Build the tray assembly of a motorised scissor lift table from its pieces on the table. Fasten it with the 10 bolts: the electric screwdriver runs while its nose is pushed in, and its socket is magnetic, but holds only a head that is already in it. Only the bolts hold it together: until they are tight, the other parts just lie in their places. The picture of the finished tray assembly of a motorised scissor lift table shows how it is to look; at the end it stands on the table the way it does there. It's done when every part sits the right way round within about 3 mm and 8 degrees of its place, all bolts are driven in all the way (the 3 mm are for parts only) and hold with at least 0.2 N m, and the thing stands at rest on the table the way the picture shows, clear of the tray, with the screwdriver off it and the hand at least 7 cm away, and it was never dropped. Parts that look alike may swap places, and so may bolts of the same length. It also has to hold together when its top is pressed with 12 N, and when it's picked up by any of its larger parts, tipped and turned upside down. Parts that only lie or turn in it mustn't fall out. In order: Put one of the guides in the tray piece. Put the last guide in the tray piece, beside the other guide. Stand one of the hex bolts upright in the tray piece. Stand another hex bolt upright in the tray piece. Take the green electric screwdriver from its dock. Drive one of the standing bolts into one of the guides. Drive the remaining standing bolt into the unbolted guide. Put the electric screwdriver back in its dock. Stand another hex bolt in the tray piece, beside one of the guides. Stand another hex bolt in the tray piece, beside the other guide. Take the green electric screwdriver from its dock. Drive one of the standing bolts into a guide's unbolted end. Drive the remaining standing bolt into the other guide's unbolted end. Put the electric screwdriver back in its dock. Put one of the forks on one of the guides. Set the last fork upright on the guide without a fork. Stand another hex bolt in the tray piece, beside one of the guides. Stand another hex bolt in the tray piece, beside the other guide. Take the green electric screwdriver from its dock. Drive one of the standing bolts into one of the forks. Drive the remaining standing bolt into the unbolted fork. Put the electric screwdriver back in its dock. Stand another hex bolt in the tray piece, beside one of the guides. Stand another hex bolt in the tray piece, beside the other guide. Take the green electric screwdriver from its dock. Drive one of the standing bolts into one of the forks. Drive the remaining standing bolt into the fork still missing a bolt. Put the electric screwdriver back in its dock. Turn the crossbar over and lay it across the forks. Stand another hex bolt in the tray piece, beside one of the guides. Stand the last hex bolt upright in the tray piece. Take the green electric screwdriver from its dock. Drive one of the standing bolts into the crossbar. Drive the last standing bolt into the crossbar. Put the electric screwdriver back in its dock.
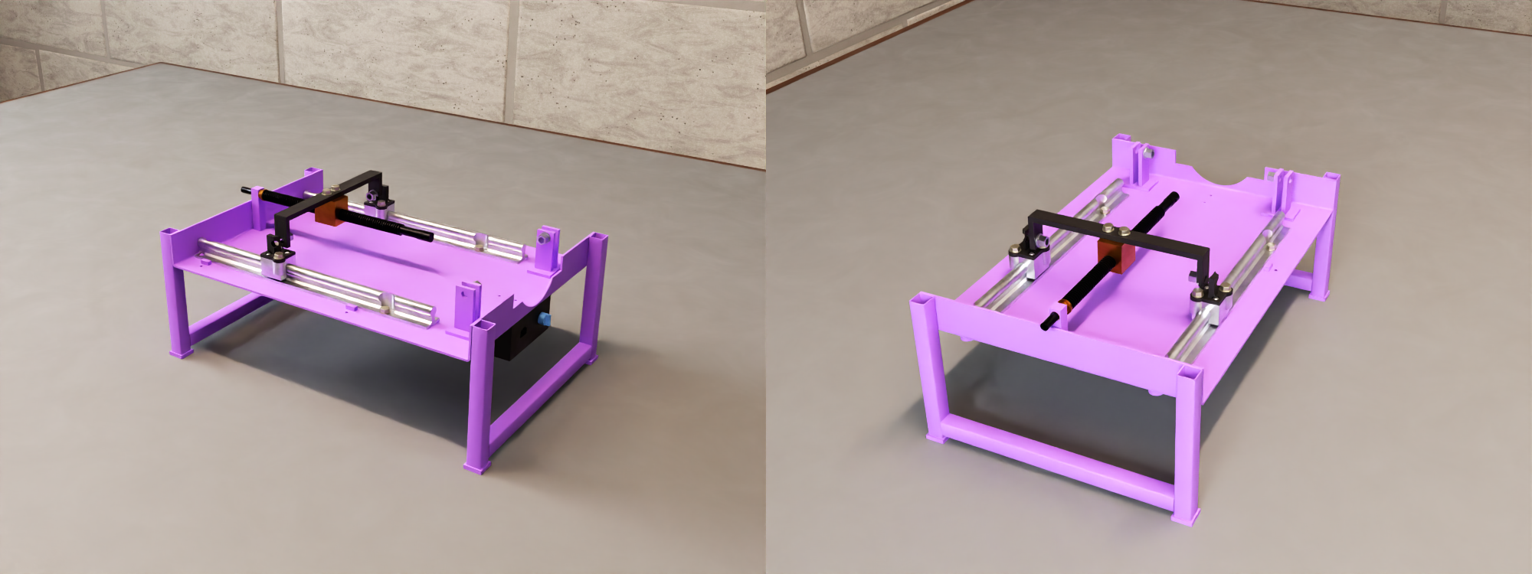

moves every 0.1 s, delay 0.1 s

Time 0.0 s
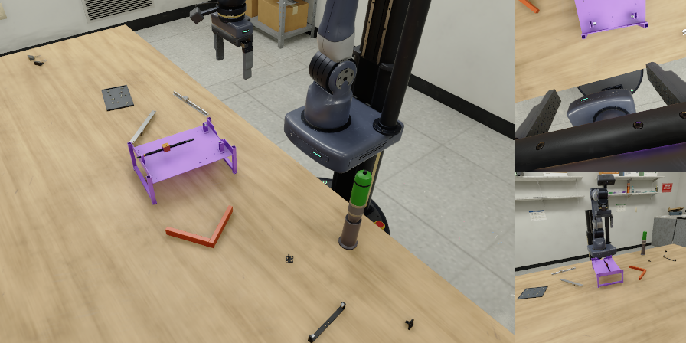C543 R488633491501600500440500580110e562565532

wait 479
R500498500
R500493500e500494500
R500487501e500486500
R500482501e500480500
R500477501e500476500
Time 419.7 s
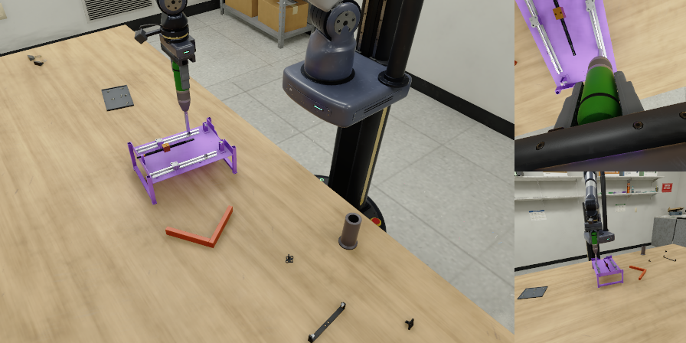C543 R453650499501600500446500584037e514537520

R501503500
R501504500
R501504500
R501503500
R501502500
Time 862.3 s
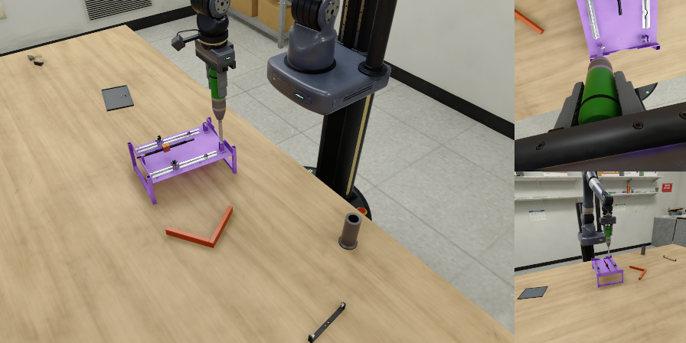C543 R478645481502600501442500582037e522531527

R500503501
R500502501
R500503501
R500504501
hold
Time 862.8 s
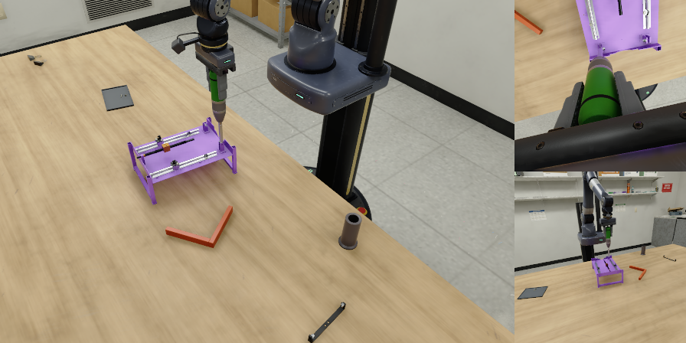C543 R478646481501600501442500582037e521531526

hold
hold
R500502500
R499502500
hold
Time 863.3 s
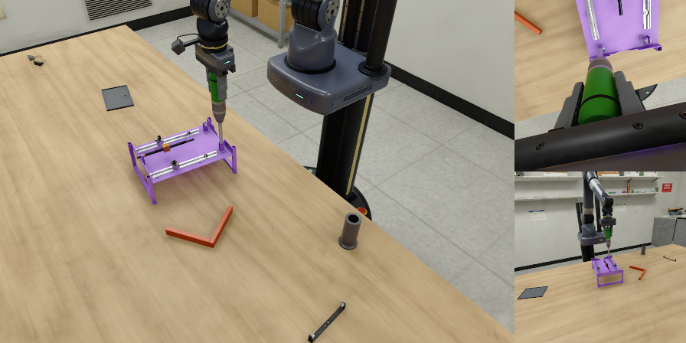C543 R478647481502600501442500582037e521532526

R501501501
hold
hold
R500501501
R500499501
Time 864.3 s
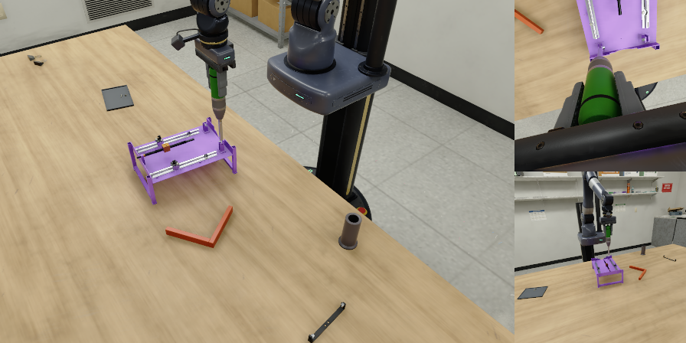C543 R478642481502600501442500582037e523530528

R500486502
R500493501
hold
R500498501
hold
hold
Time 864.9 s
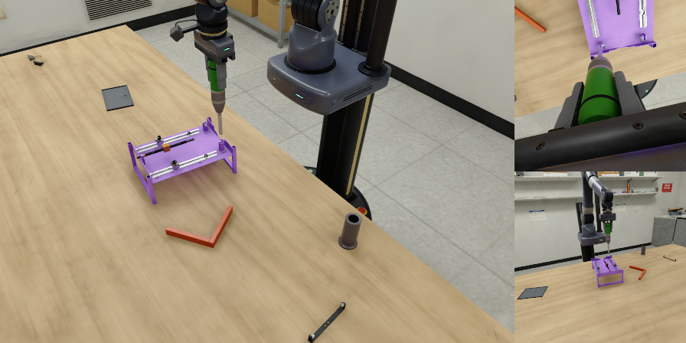C543 R478638481502600501442500582037e525530529

hold
hold
hold
hold
hold
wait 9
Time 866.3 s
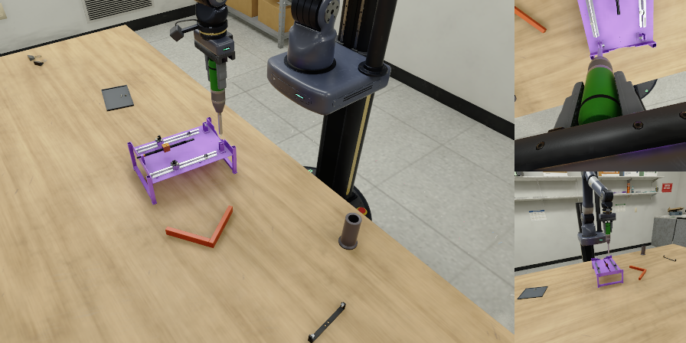C543 R478638481502600501442500582037e525530529

hold
hold
hold
hold
hold
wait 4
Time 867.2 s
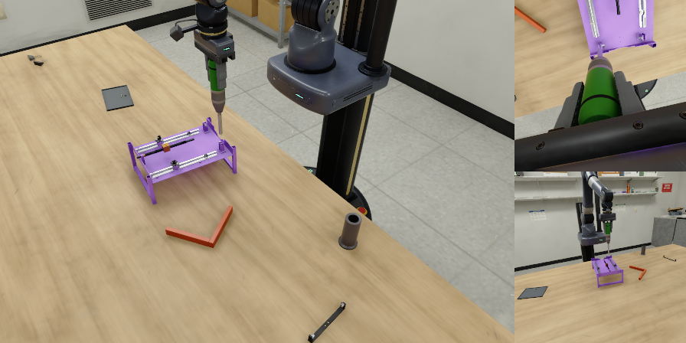C543 R478638481502600501442500582037e525530529

hold
hold
hold
hold
hold
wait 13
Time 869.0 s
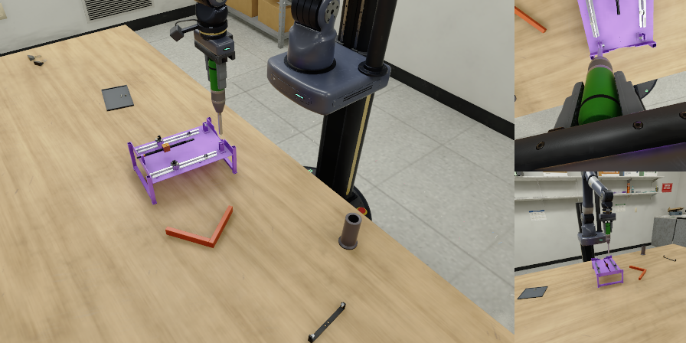C543 R478638481502600501442500582037e525530529

hold
hold
hold
hold
hold
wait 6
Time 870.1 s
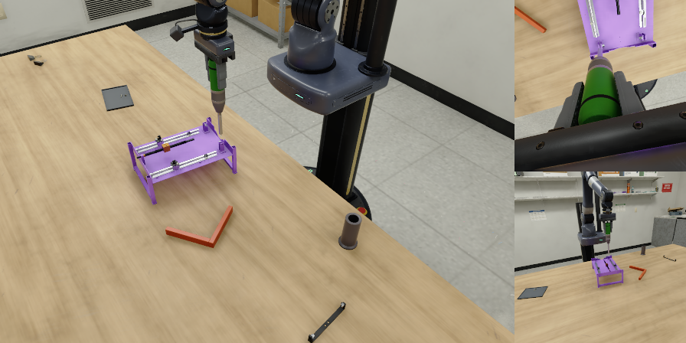C543 R478638481502600501442500582037e525530529

hold
hold
hold
hold
hold
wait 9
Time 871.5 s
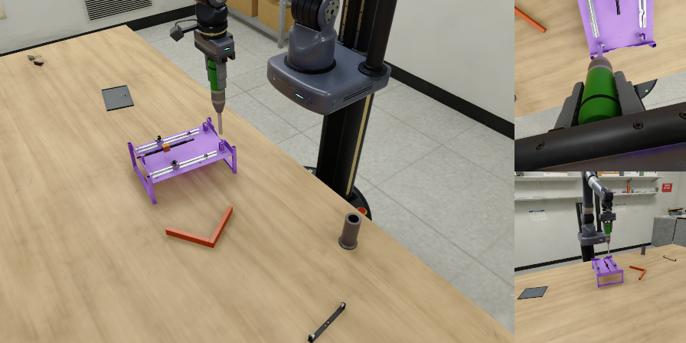C543 R478638481502600501442500582037e525530529

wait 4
R499499500
R496499498
R491499495
R484500492
R475501487
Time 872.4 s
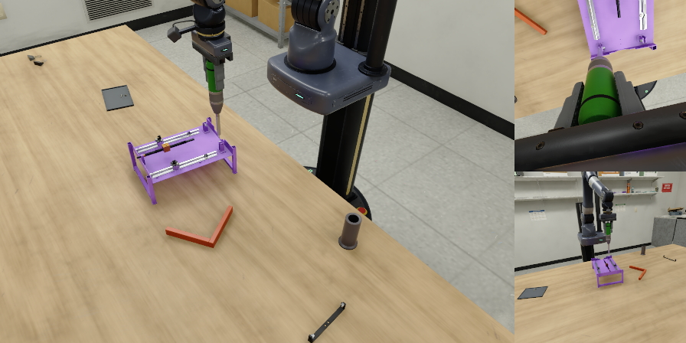C543 R475639479502600501442500582037e522531527

R467502483
R463502481499500501500
R462502480
R462502480
R464503481
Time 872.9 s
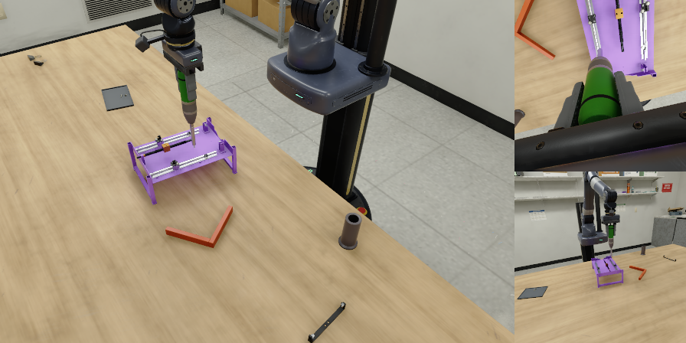C543 R456641469501600501442500582037e508540517

R472504484
R484505491
R493505497
R498503500
R500501500
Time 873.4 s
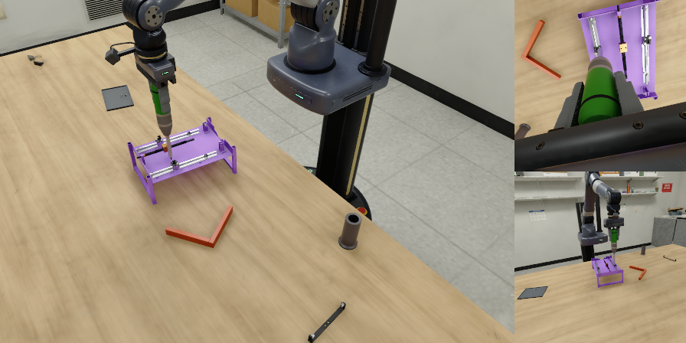C543 R445645463501600501442500582037e501546512

R501499501
hold
hold
hold
hold
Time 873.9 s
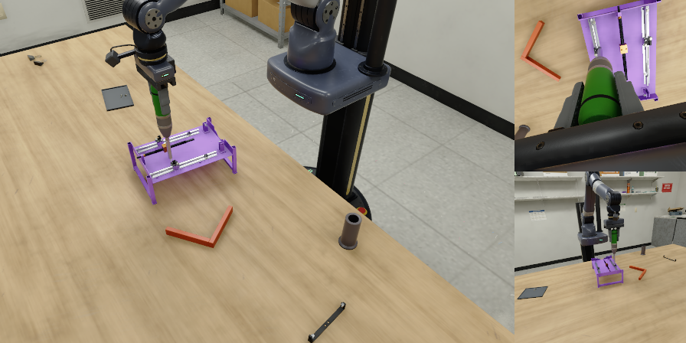C543 R445645463501600501442500582037e501546512

hold
hold
hold
hold
hold
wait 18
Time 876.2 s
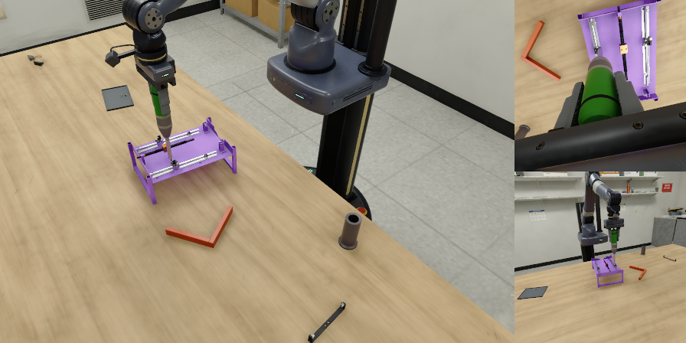C543 R445645463501600501442500582037e501546512

hold
hold
hold
hold
hold
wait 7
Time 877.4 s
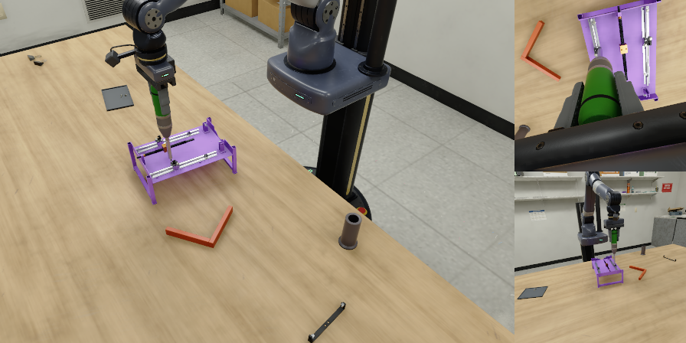C543 R445645463501600501442500582037e501546512

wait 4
R501498501
R502499501
R502500501
R502500501
R501501501
R501502501
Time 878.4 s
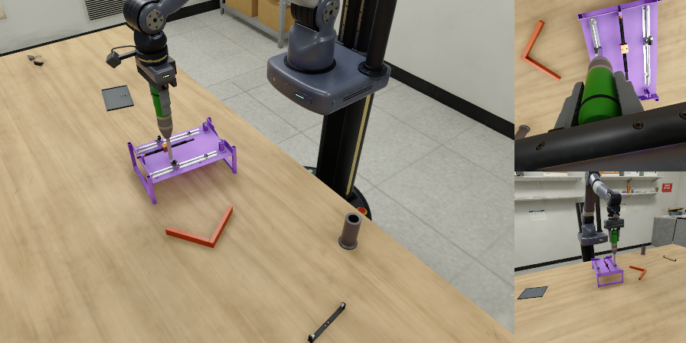C543 R446646463501600501442500582037e501546512

R501502501
R501502501
R501502501
R501502501
R501501501
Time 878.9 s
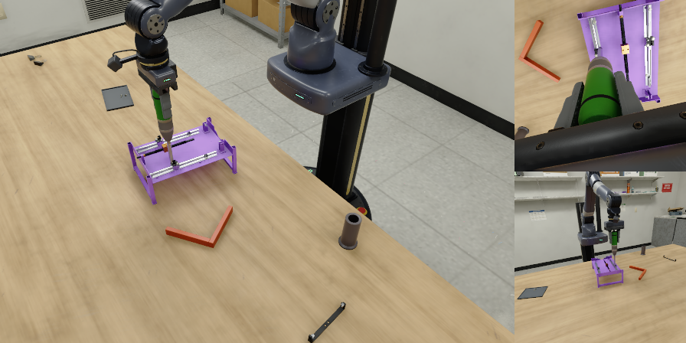C543 R446648463501600501442500582037e501547511

R500498501
hold
hold
hold
R501497501
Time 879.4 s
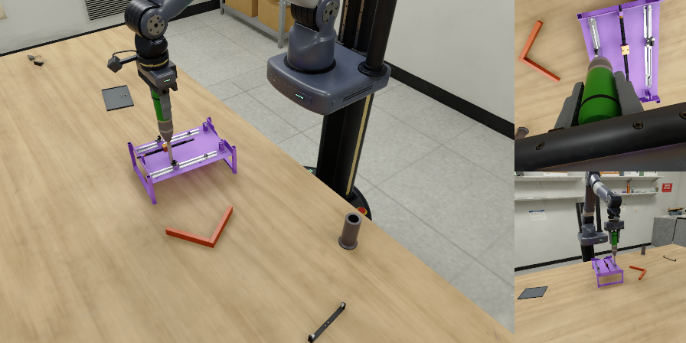C543 R446648463501600501442500582037e501547511

hold
hold
hold
hold
hold
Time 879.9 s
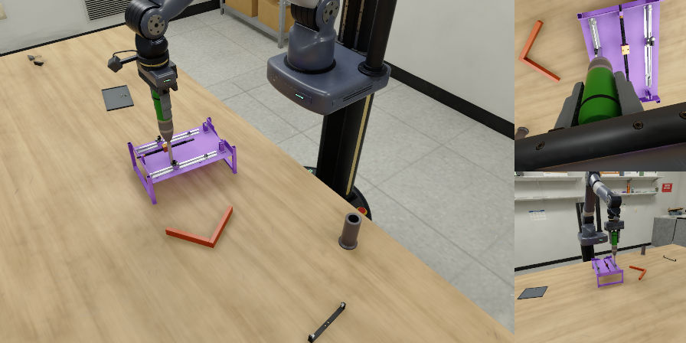C543 R446648463501600501442500582037e501547511

hold
R500498501500500499500
hold
hold
R501499502
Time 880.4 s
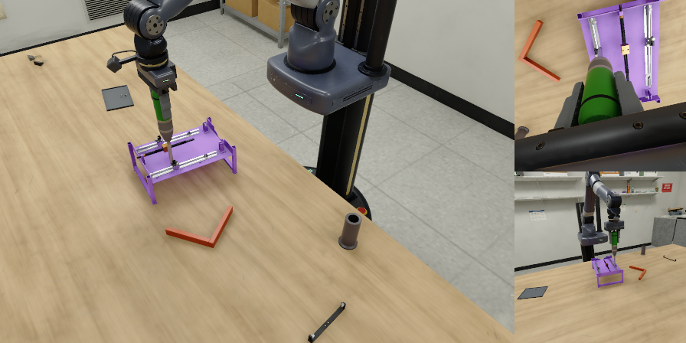C543 R445648463501600501442500582037e500547511

R501500502
R501501502
R501502501
hold
R501502501
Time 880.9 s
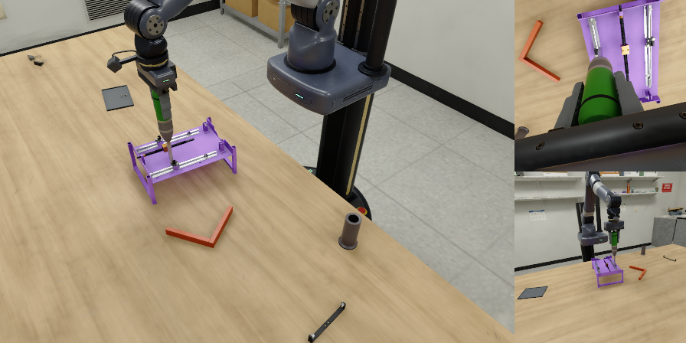C543 R445649463501600501442500582037e500547511

hold
hold
hold
R501502501
hold
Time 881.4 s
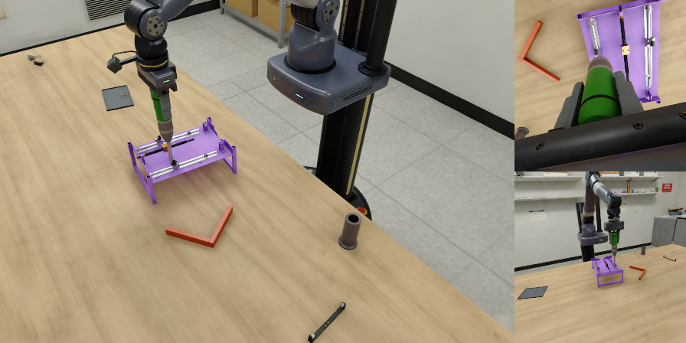C543 R445649463501600501442500582037e500548511

hold
hold
R501502501
hold
hold
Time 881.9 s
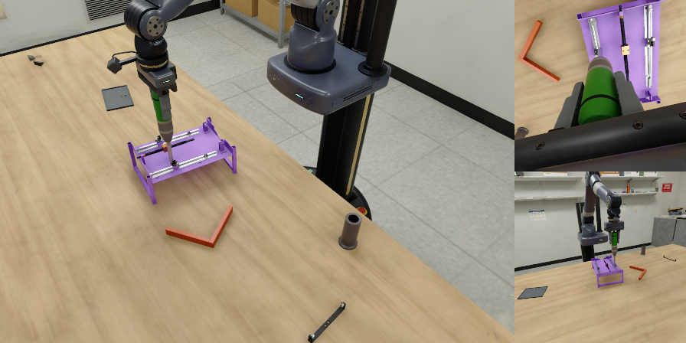C543 R445649463501600501442500582037e500548511

R501502501
hold
hold
hold
R501502501
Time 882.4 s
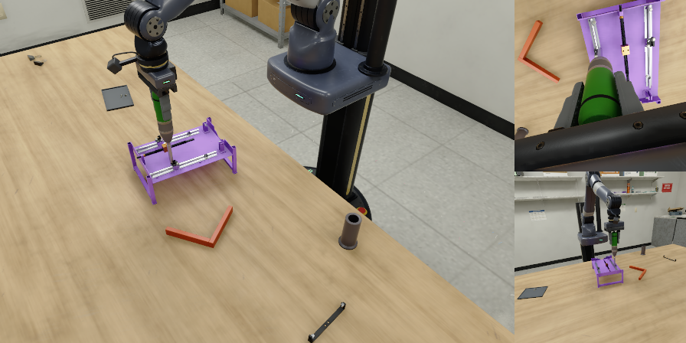C543 R445649463501600501442500582037e500548511

hold
R501502501
hold
R501502501
hold
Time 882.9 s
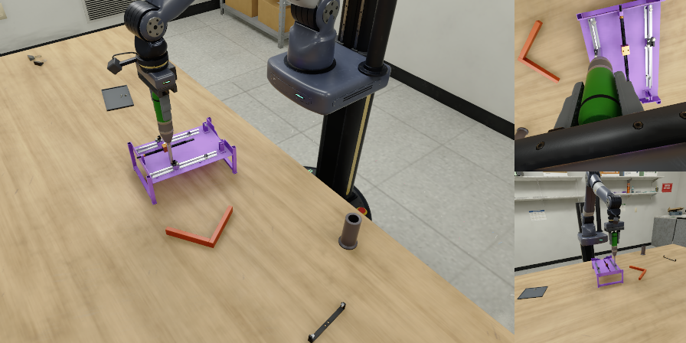C543 R445649463501600501442500582037e500548511

hold
R501502501
hold
hold
hold
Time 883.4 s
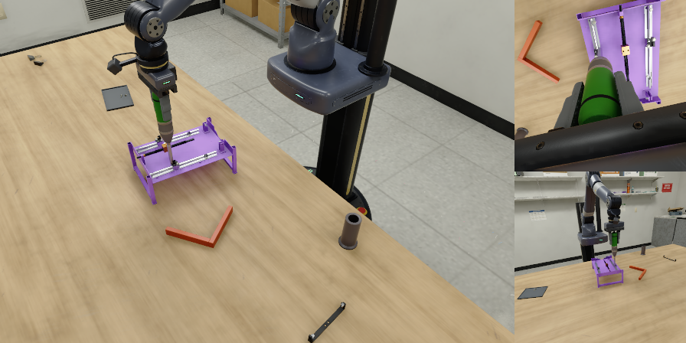C543 R445649463501600501442500582037e500548511

hold
R501502502
hold
hold
R501502501
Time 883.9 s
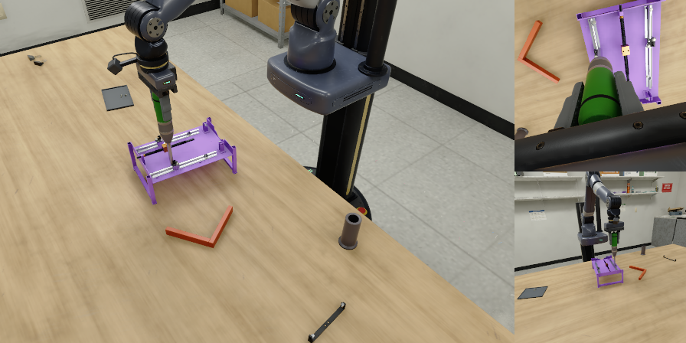C543 R445650463501600500442500582037e500548511

hold
hold
hold
hold
R501502501
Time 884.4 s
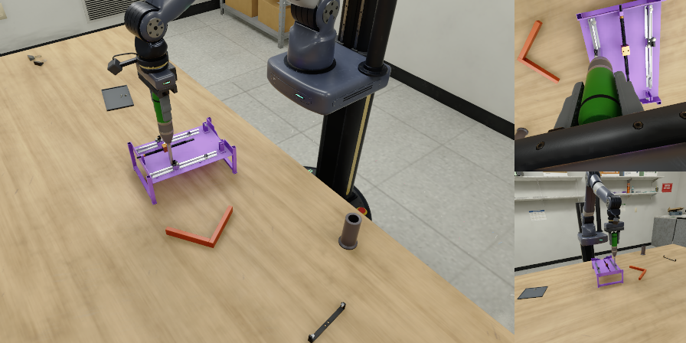C543 R445650463501600501442500581037e500548511

hold
hold
hold
R501502501
hold
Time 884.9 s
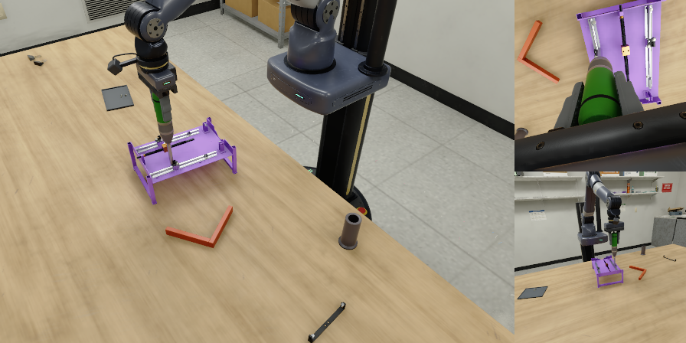C543 R445650463501600501442500582037e500548511

hold
hold
hold
hold
R501501501500498500500
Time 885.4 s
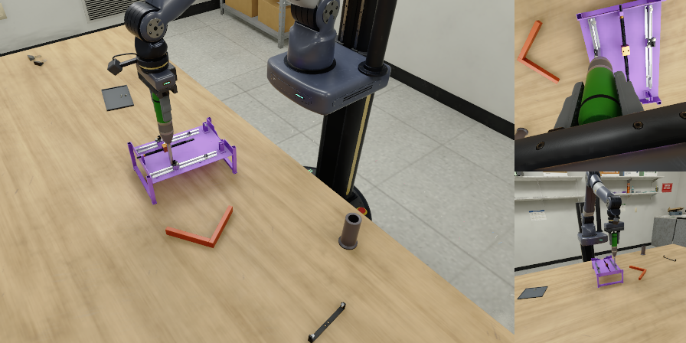C543 R445650463501600501442500582037e500548511

R501498502500496500500
R501495502500495500500
R501495502
R501494501
hold
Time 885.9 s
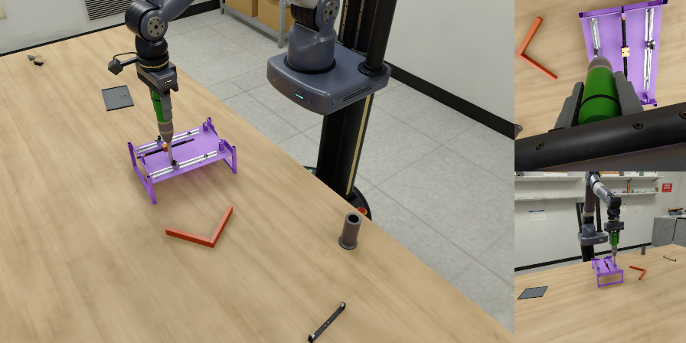C543 R445649463501600500438500578037e500547511

hold
hold
hold
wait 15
R500495501
R500493501
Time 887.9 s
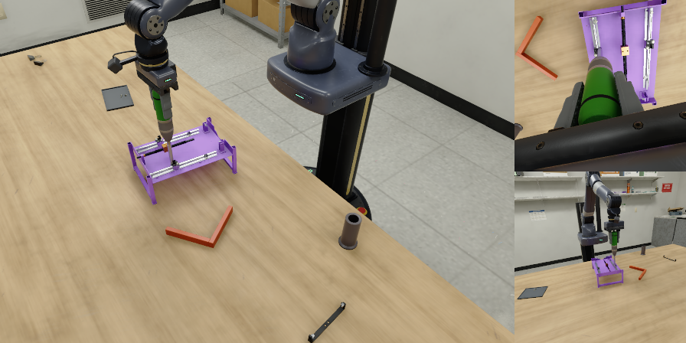C543 R446648463501600501438500578037e501547511

R501488501
R502486501
R505489499
R508496497
R509501497
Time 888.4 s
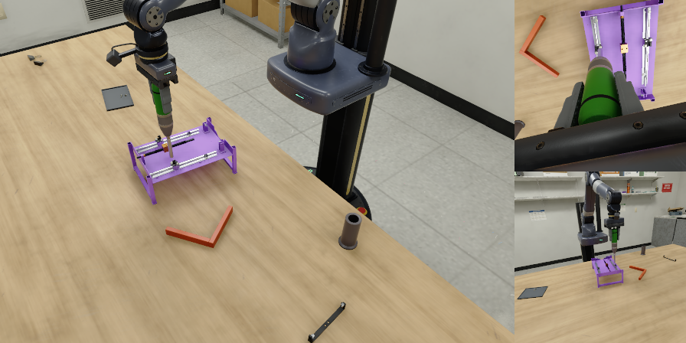C543 R447644462501600501438500578037e503545512

R507501499
R504500500
hold
R500498501
hold
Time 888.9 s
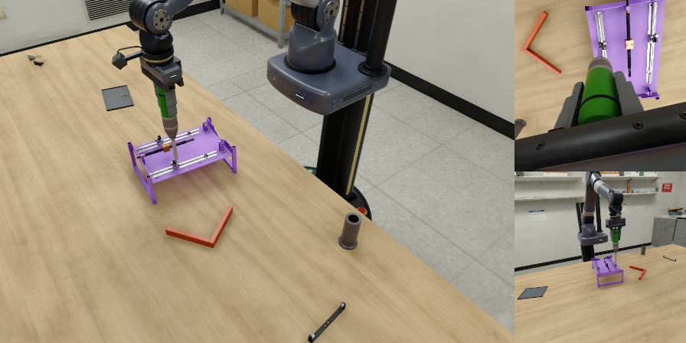C543 R449645461501600501438500578037e503545511

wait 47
R501498501
R502500502
R502501502
R502502502
R502503502
R501504501
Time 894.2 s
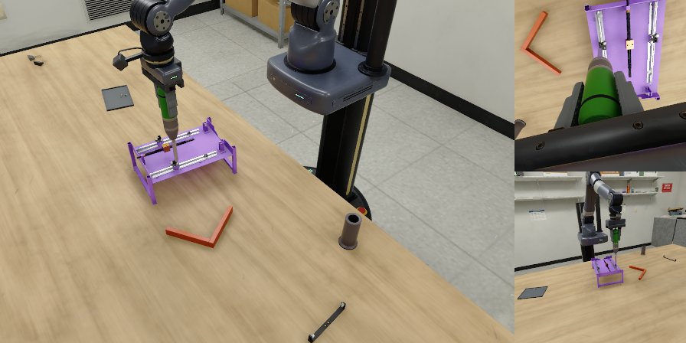C543 R449646462501600501438500578037e503546511

R501503501
R501503501
R501502502
R501502502
R501503502
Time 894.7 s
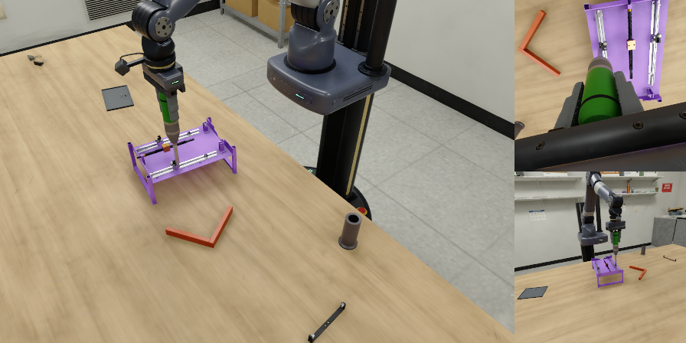C543 R450649462501600501438500578037e503546511

R501504501
hold
R501502501
hold
hold
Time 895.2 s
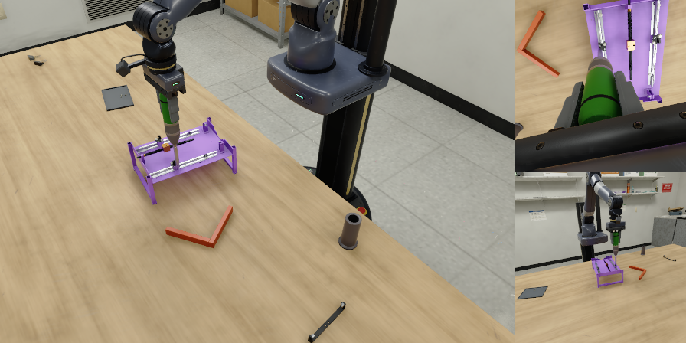C543 R450650462501600501438500578037e502546510

hold
R501502502
hold
hold
hold
